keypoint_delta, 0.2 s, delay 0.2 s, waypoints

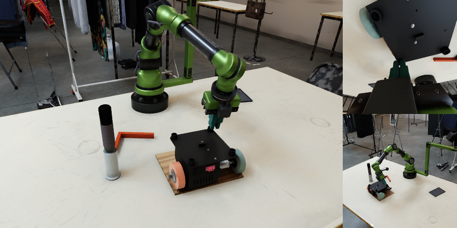R 140 420 699, -5 94 33, -98 2 -20, 6. Camera 557, 1 49 87, 100 -2 0

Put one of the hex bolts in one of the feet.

R499504510492501499503500501
